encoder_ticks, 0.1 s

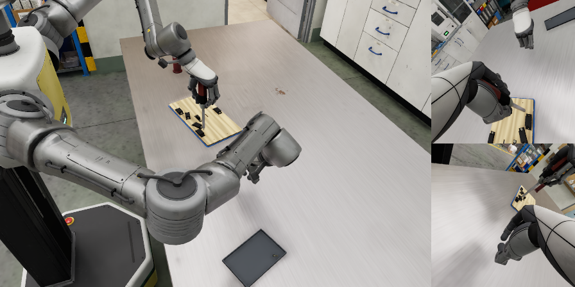R joints 68 64 -71 93 123 -64 -79, 621 -249 55, 8 4 -100, -32 95 1, 0, tips 18 39 122, 19 63 124, 7 48 79, -11 43 71. L joints 107 53 -111 129 51 -42 81, 559 24 167, -1 3 -100, -78 63 3, 19, tips 15 -30 134, 26 -65 134, 7 -66 135, -11 -47 60. Torso joints 625. Base. Camera 327 -848 794, 22 71 -67, 95 -30 0
2819,2775,1241,3106,3452,1315,1151,0,18,39,122,19,63,124,7,48,79,-11,43,71,3270,2653,785,3521,2626,1572,2965,19,15,-30,134,26,-65,134,7,-66,135,-11,-47,60,625,0,0,2048

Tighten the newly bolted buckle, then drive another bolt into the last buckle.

2836,2803,1213,3116,3455,1358,1294,0,18,39,122,19,63,123,7,47,80,-11,43,71,3251,2657,781,3529,2594,1569,2962,4,6,-61,122,23,-51,128,6,-53,129,-11,-47,60,625,0,0,2048
